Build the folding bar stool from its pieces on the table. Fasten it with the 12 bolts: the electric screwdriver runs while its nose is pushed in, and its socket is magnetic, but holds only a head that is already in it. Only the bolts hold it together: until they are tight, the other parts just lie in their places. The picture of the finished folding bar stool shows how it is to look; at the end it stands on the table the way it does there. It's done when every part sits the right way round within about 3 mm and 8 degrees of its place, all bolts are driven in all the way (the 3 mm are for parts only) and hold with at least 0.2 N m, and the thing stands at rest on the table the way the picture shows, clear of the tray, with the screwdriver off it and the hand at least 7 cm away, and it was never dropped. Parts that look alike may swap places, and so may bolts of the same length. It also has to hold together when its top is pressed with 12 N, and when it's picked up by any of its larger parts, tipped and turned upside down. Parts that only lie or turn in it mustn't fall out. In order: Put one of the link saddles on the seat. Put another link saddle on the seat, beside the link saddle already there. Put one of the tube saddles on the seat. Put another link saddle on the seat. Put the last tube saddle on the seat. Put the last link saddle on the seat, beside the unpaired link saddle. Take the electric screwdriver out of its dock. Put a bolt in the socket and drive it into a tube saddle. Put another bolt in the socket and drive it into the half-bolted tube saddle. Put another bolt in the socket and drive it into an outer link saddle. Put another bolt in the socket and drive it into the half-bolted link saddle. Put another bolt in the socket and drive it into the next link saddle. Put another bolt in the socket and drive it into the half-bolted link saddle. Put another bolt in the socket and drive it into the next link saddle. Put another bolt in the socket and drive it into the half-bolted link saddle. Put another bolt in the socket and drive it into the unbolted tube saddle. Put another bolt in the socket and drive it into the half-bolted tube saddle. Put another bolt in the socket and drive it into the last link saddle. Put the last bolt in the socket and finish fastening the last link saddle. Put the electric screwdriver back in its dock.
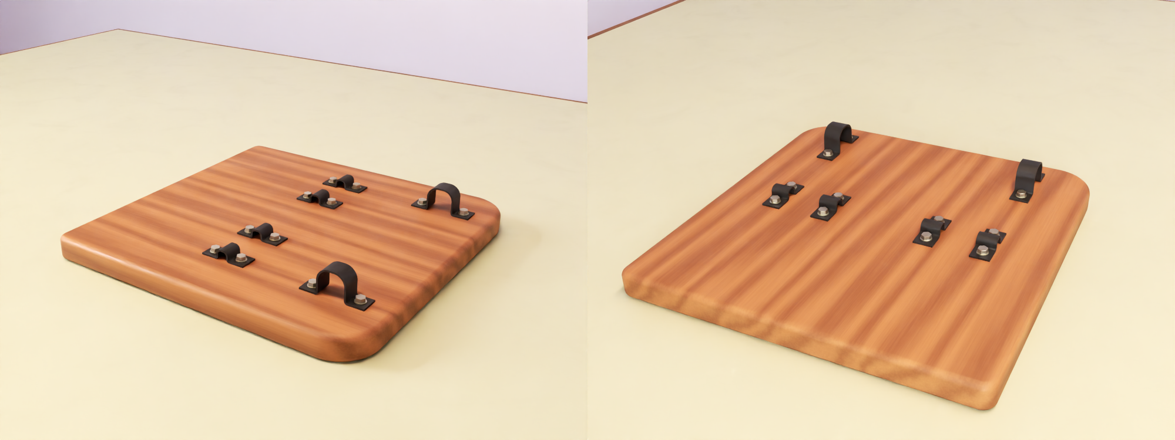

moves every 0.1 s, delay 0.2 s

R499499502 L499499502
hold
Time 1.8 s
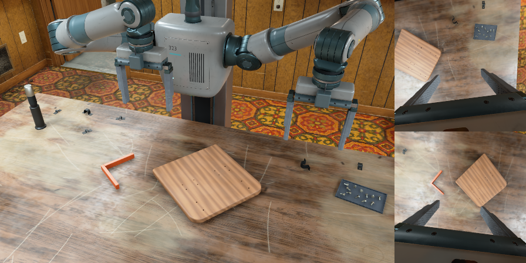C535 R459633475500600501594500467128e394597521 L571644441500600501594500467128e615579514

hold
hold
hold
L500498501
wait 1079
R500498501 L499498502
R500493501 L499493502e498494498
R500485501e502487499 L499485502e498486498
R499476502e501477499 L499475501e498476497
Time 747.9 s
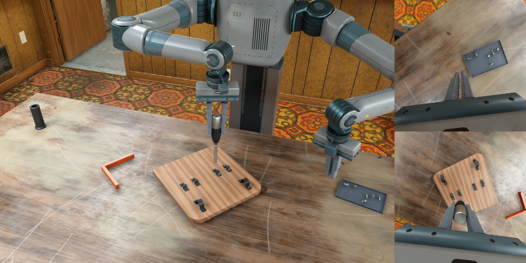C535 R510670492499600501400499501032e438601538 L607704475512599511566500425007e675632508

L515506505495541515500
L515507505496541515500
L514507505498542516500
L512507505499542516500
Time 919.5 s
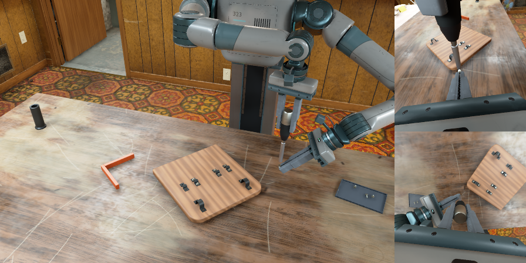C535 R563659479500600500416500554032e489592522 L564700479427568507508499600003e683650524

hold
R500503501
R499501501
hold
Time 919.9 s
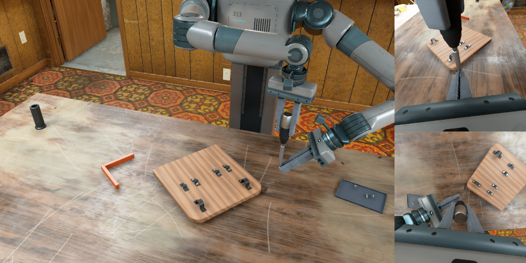C535 R563662479500600500416500554032e489594522 L564700479427568507508499600003e683650524

R499500502
R499500502
hold
R500500501
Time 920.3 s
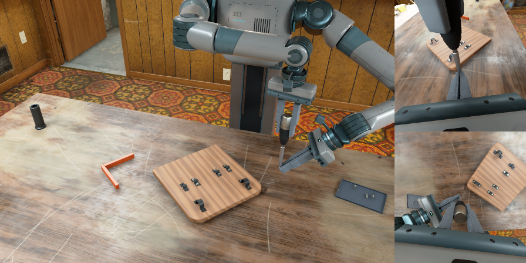C535 R563663479500600500416500554032e489595522 L564700479427568507508499600003e683650524

R500500501500497500500
R499500501500494500500
R499499501500492500500
R499499501500491500500
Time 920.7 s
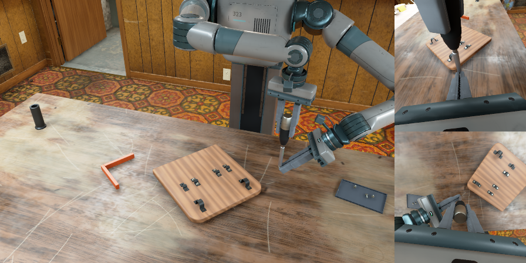C535 R563663479500600500415500553032e489595522 L564700479427568507508499600003e683650524

hold
R500498502500496500500
hold
hold
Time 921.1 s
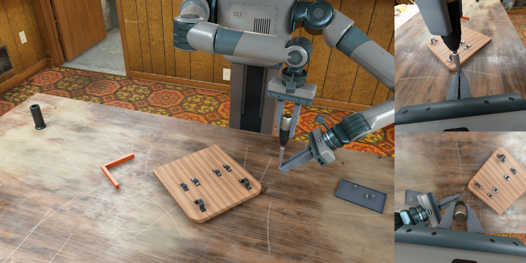C535 R563663479500600500411500546032e489595522 L564700479427568507508499600003e683650524

hold
R499498501
hold
hold
hold
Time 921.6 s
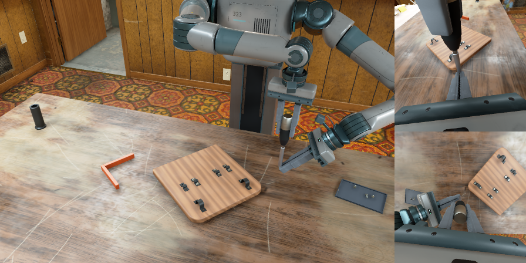C535 R563663479500600500411500545032e489595522 L564700479427568507508499600003e683650524

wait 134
L499499501500500500515
L499499501500500500506
hold
hold
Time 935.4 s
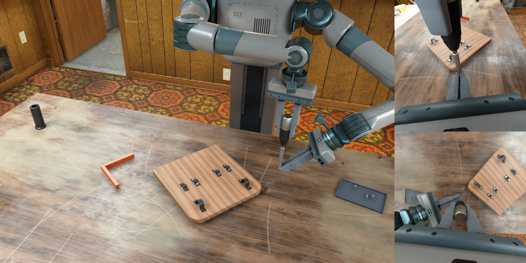C535 R563663479500600500411500545032e489595522 L564700479427568507508499600003e683650524

hold
hold
R498494501
R495484500 L500499502
R485478494
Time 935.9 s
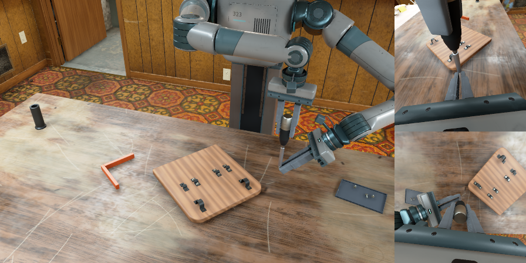C535 R563663479500600500411500545032e489595522 L564700479427568507508499600007e683650524

R469480485
R453488476 L500499501
R441497471 L502499501
R435502468 L505499500
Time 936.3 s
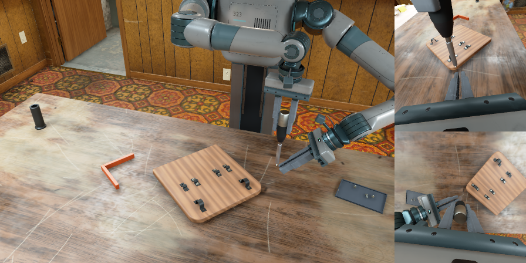C535 R560659477500600500411500545032e487592522 L564700479427568507508499600007e683650524

R433507467 L509499501
R432508466 L512498501
R432508466 L515499501
R431507465 L517499501500504499500
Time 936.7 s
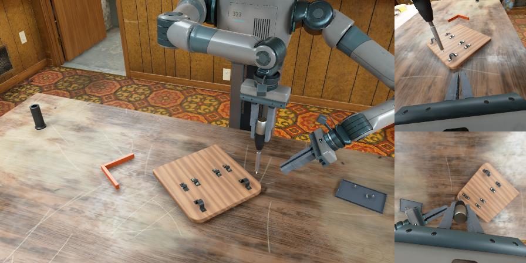C535 R539659466500600501411500545032e477593523 L566700479427568507508499600007e683649525

R431507466 L519500500499510498500
R433508468 L520499498499519496500
R436508469 L521499497498529494500
R443510473 L522499496498536492500
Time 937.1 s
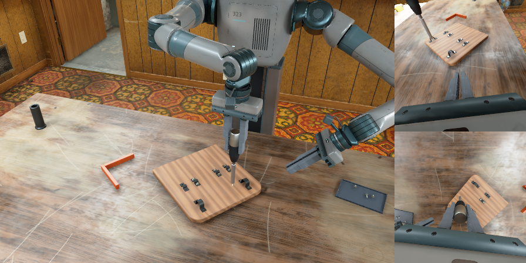C535 R519662456500600501411500545032e469596525 L571700478428568510513499599007e686647526

R454513479 L523499495497541492500
R467515486 L523499494496543491500
R479514492 L523499494495545492500
R488511497 L522499493494545492500
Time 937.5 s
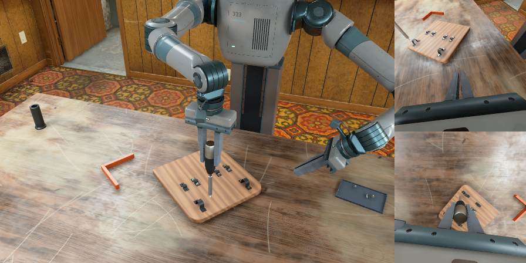C535 R502666447500600501411500545032e466599525 L578701477440574532547500588007e679648519

L522499493493545493500
L522499493492545493500e459488466
L522499494491545494500e466479468
R500498502 L522500494490545495500e473468470
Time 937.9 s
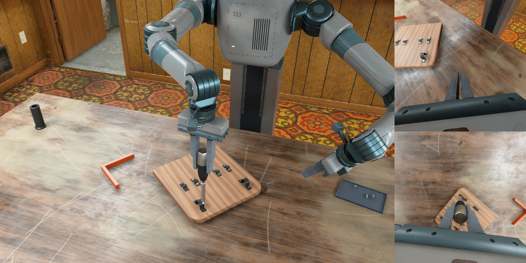C535 R498670445500600500411500545032e466601525 L585701474464579549581500558007e665648508

L522500493490544496500e479462474
L522500494490544498500e484466479
L521500494490544499500e488468483
L521501495490544500500
